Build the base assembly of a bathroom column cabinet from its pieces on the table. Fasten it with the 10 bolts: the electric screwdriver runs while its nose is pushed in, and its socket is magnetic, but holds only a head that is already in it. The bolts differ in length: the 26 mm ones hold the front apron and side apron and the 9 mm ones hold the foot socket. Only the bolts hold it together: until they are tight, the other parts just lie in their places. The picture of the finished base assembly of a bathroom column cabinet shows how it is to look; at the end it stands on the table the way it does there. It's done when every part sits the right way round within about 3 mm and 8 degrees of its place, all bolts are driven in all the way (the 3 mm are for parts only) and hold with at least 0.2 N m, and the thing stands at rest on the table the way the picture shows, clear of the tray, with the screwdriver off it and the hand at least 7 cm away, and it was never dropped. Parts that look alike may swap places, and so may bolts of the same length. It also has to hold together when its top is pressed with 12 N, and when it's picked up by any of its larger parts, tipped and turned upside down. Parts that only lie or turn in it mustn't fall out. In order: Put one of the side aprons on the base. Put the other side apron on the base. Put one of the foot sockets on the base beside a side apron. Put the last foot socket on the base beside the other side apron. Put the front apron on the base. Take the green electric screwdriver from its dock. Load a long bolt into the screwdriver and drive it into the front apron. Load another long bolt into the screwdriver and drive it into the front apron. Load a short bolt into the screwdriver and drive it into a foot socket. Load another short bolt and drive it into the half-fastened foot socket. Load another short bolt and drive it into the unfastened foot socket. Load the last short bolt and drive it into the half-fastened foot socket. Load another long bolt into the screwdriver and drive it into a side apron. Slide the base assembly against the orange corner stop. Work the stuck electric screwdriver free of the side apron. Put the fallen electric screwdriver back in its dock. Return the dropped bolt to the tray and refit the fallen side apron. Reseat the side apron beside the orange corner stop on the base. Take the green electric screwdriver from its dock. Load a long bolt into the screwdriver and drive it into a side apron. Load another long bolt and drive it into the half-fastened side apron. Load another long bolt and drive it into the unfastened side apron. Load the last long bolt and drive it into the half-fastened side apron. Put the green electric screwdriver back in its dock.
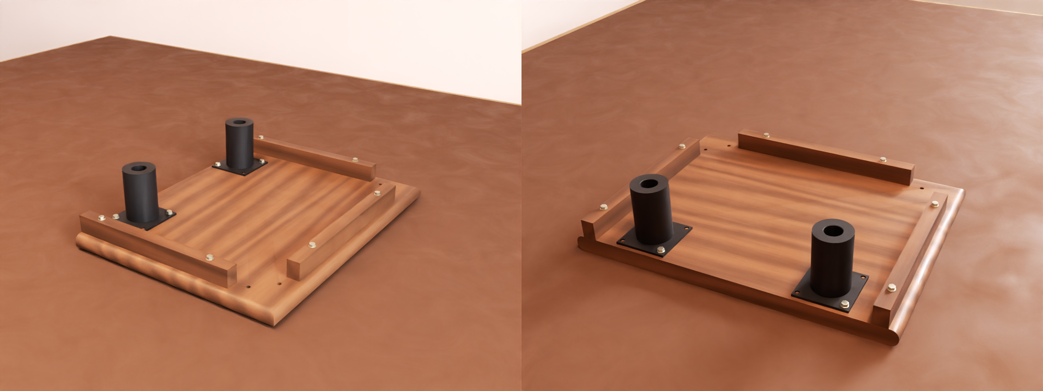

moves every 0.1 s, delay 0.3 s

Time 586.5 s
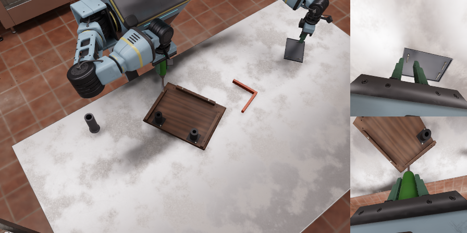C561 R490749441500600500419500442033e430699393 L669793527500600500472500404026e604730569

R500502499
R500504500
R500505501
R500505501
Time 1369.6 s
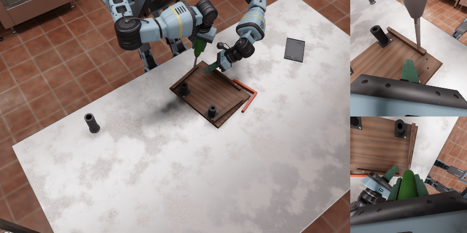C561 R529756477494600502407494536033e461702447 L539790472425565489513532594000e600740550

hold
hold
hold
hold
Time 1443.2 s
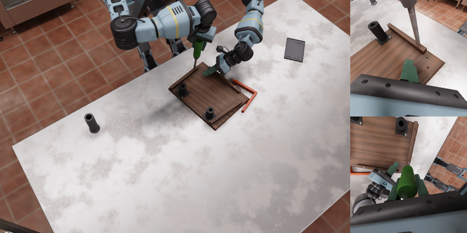C561 R529752476497600508407494536033e458701446 L538794470423562486511535593000e598743551

hold
hold
hold
hold
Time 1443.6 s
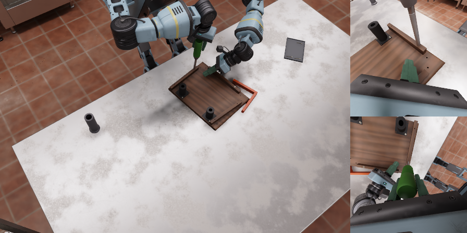C561 R529752476497600508407494536033e458701446 L538794470423562486511535593000e598743551

R498509498
R499507497499500503490
R498507497499500503490
R498507497499500503490
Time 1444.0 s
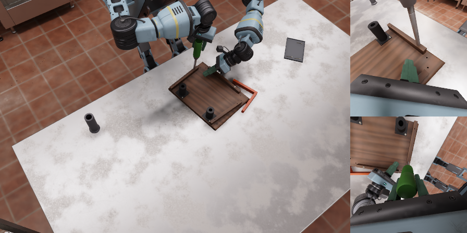C561 R529752476496600508407494536032e458701446 L538794470423562486511535593000e598743551

R498508496499500503490
R498507496499500503490
R498507496499500503490
hold
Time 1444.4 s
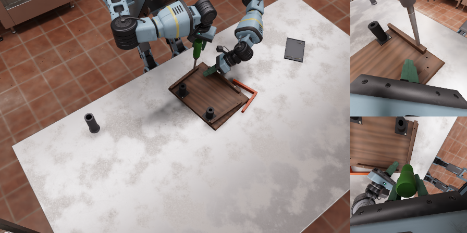C561 R529752476496600508407494536031e458701446 L538794470423562486511535593000e598743551

R499508494499500503490
R499508494499500502490
R499507494499500501490 L501520505
R498509493499501501475
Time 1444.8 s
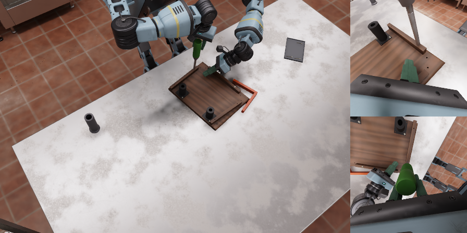C561 R529752477495600508407493536028e459701447 L538794470423562486511535593000e598743551

hold
R498508490 L501520504
R497508490498500502500
hold
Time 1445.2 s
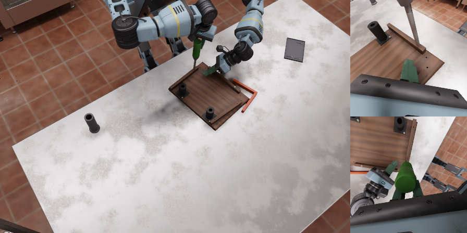C561 R529752478495599509407492536000e459701447 L539794471423562486511535593000e598743551

R497507491
hold
hold
hold
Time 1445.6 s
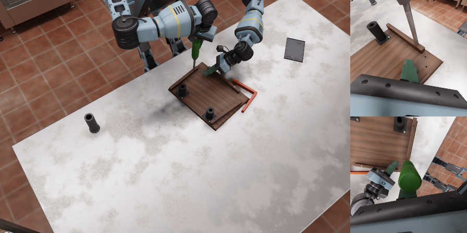C561 R529752477495599509407492536000e459701447 L539794471423562486511534593000e599743551

hold
hold
hold
hold
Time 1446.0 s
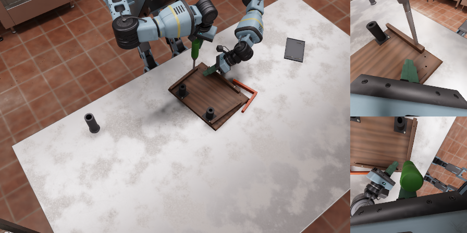C561 R529752477495600508407492536000e459701447 L538794471423562487511534593000e598743551

hold
hold
hold
hold
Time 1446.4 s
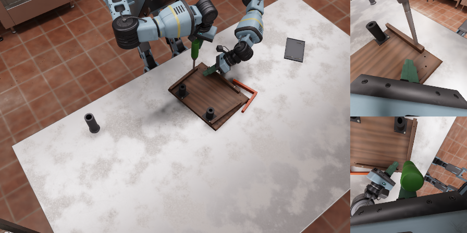C561 R529753477495600508407493536000e459701447 L538794471423563487512534593000e598743550

hold
hold
R498507494498500501500
R498507498494500502500
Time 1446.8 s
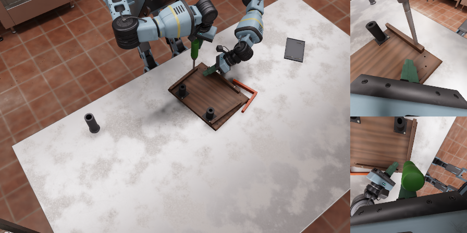C561 R529753477495600508407492536000e459701447 L538794471423563487512534593000e598743550

R500501497501500501500 L501501498500500500500
hold
L500502498
L500503500
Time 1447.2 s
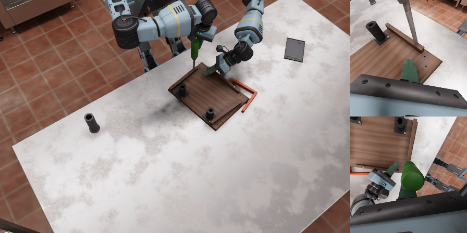C561 R529753477495600504407494536000e459701447 L538794471423562487512534593000e599743551

hold
hold
hold
hold
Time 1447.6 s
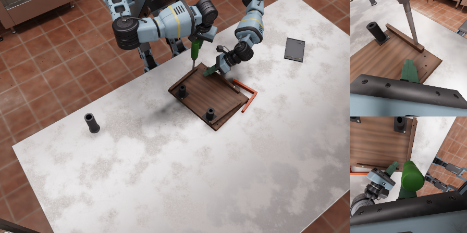C561 R529752476495600508407492536000e459701447 L538794470423562487511534593000e599743551

hold
hold
hold
hold
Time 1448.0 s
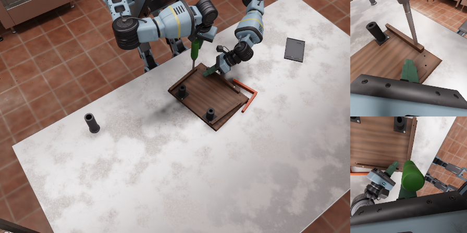C561 R529752476495600508407493537000e459701447 L538794470423562487512534593000e599743551

hold
hold
hold
hold
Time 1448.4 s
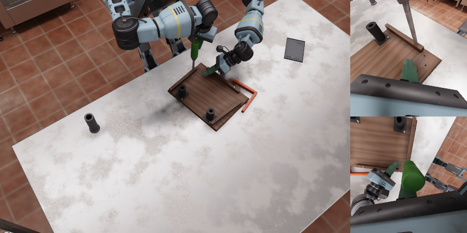C561 R529752476495600508407492537000e459701447 L538794470423562487512534593000e599743550

hold
hold
hold
hold
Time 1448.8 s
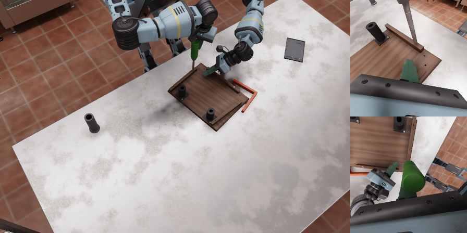C561 R529753476495600508407492537000e459701447 L538794470423562487512534593000e598743550

hold
hold
hold
hold
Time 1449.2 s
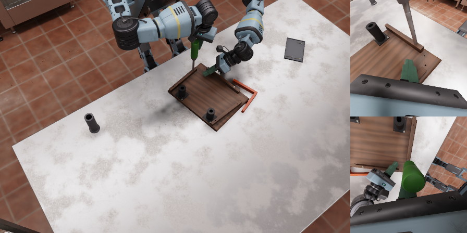C561 R529753476495600508407492536000e459701447 L538794470423562487512534593000e598743550

hold
hold
hold
hold
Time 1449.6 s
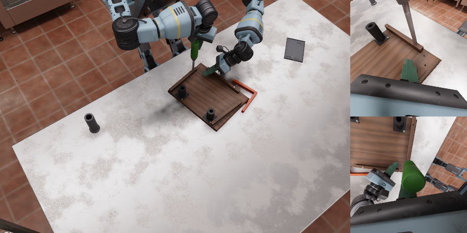C561 R529753476495600508407492536000e459701447 L538793470423562487512534593000e599743550

hold
hold
hold
hold
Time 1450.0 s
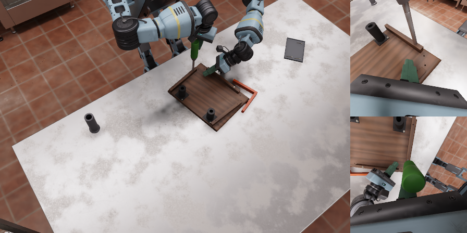C561 R529753476495600508407492536000e459701447 L538793470423562487512534593000e598743550

hold
hold
hold
hold
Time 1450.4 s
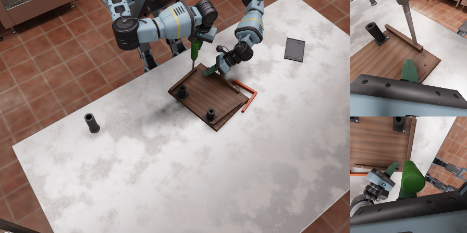C561 R529753476495600508407492536000e459701447 L538793470423562487512534593000e598743550

hold
hold
hold
hold
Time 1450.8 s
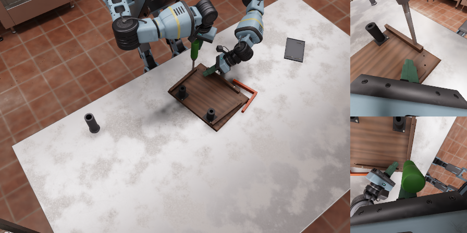C561 R529753476495600508407492536000e459701447 L538793470423562487512534593000e598743550

hold
hold
hold
hold
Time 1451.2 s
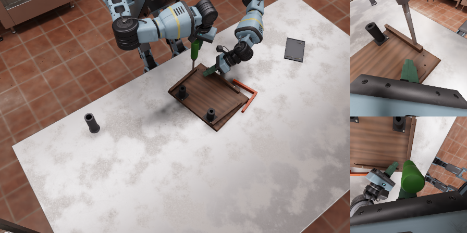C561 R529753476495600508407492536000e459701447 L538793470423562487512534593000e598743550

hold
hold
hold
hold
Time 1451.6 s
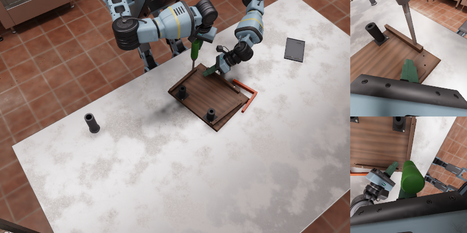C561 R529753476495600508407492536000e459701447 L538793470423562487512534593000e598743550

hold
hold
hold
hold
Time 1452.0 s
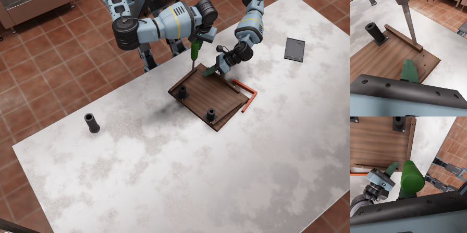C561 R529753476495600508407492536000e459701447 L538793470423562487512534593000e598743550

hold
hold
hold
hold
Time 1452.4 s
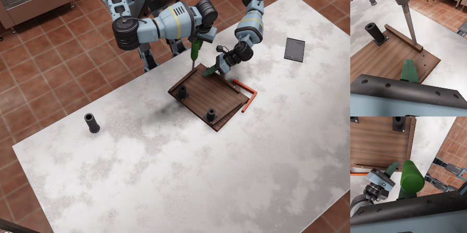C561 R529753476495600508407492536000e459701447 L538793470423562487512534593000e598743550

hold
hold
hold
hold
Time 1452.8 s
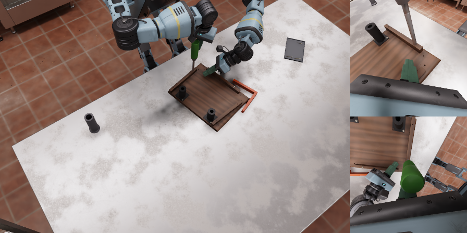C561 R529753476495600508407492536000e459701447 L538793470423562487512534593000e598743550

hold
hold
hold
hold
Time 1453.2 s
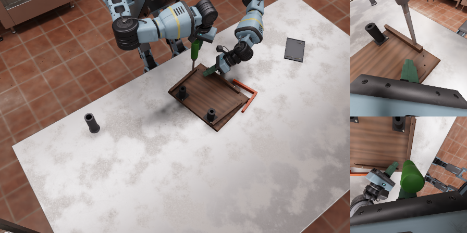C561 R529753476495600508407492536000e459701447 L538793470423562487512534593000e598743550

hold
hold
hold
hold
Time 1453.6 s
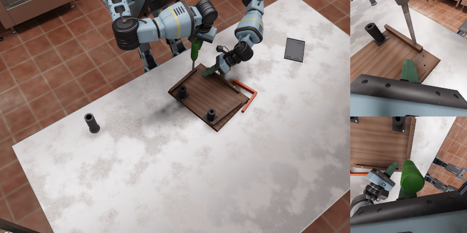C561 R529753476495600508407492536000e459701447 L538793470423562487512534593000e598743550

hold
hold
hold
hold
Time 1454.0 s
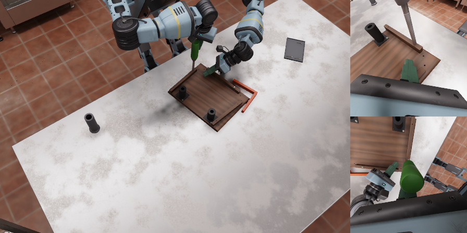C561 R529753476495600508407492536000e459701447 L538793470423562487512534593000e598743550

hold
hold
hold
hold
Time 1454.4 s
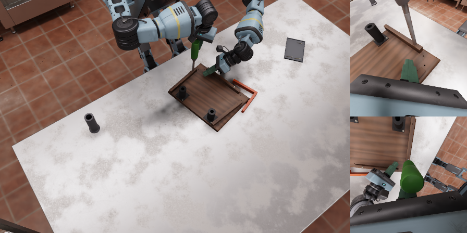C561 R529753476495600508407492536000e459701447 L538793470423562487512534593000e598743550

hold
hold
hold
hold
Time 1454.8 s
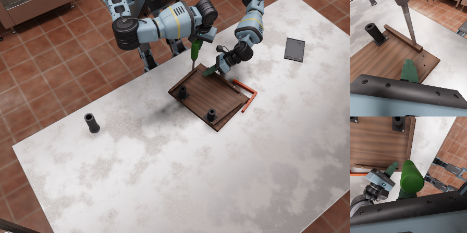C561 R529753476495600508407492536000e459701447 L538793470423562487512534593000e598743550

hold
hold
hold
hold
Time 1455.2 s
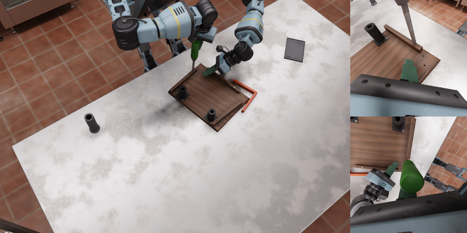C561 R529753476495600508407492536000e459701447 L538793470423562487512534593000e598743550

hold
hold
hold
hold
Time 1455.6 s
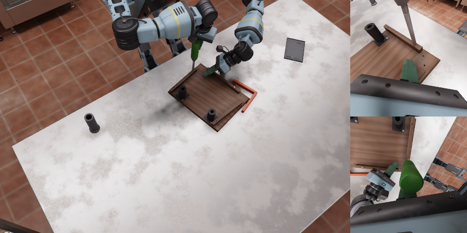C561 R529753476495600508407492536000e459701447 L538793470423562487512534593000e598743550

hold
hold
hold
hold
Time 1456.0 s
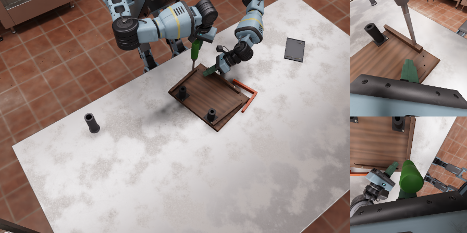C561 R529753476495600508407492536000e459701447 L538793470423562487512534593000e598743550

hold
hold
R500500500500500500540
R501500500500500500540
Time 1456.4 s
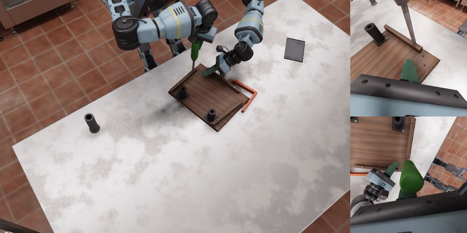C561 R529753476495600508407492536000e459701447 L538793470423562487512534593000e598743550

R501500500500500500540
R500500500500500500540
R500500500500500500540
R501500500500500500531
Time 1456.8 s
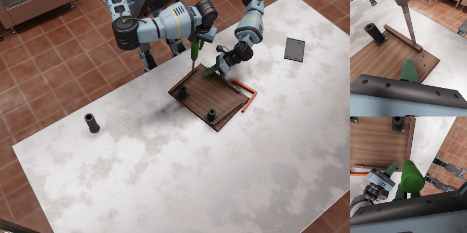C561 R529753476495600508407492536023e459701447 L538793470423562487512534593000e598743550

hold
hold
hold
hold
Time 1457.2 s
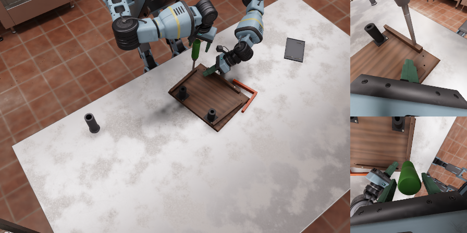C561 R529753476495600508407492536076e459701447 L538793470423562487512534593000e598743550

hold
hold
hold
hold
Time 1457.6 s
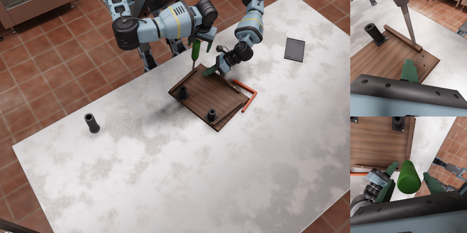C561 R529753476495600508407492536076e459701447 L538793470423562487512534593000e598743550

hold
hold
hold
hold
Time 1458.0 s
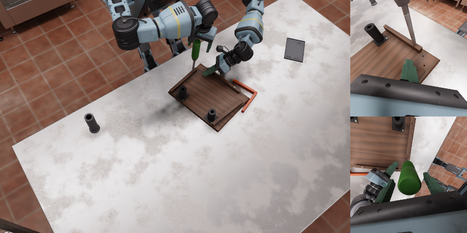C561 R529753476495600508407492536076e459701447 L538793470423562487512534593000e598743550

hold
hold
hold
hold
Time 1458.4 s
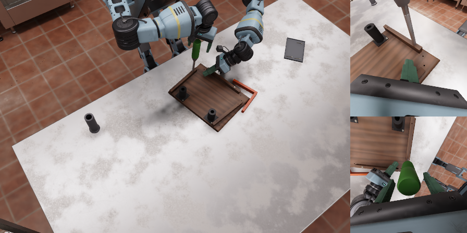C561 R529753476495600508407492536076e459701447 L538793470423562487512534593000e598743550

hold
hold
hold
hold
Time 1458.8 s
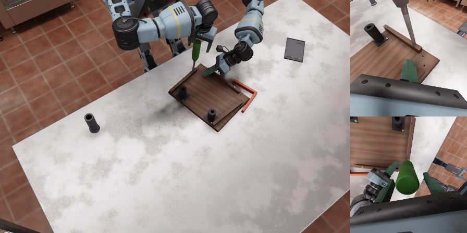C561 R529753476495600508407492536076e459701447 L538793470423562487512534593000e598743550

hold
hold
hold
hold
